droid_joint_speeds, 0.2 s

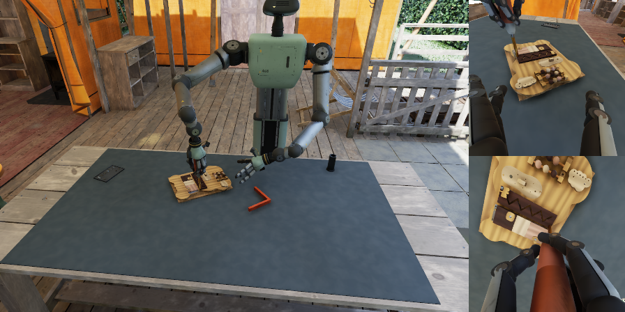R joints 58 51 -69 78 -81 -18 52, 534 -381 143, -1 -1 -100, 49 87 -1, 29, tips 0 -18 144, 23 -5 144, 0 28 148, -23 1 145. L joints 17 8 -43 71 -52 -4 92, 419 -177 89, 0 -91 -42, -100 0 0, 126, tips 0 76 145, 23 -102 130, 0 -74 147, -23 -102 129. Torso joints 867. Base. Camera 1774 -80 987, -85 -8 -52, -9 100 0

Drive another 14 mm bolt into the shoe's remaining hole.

[0.12, 0.06, -0.17, 0.05, 0.04, 0.14, 0.03, 0.90, 0.000, 0.096, -0.055, 0.000, -0.056, -0.026, 0.000, -0.055, -0.025, 0.000, -0.058, -0.029, 0.00, 0.00, 0.00, -0.01, 0.00, 0.01, -0.01, 0.00, 0.000, 0.000, 0.000, 0.000, 0.000, 0.000, 0.000, 0.000, 0.000, 0.000, 0.000, 0.000, 0.003, 0.000, 0.000, 0.00]
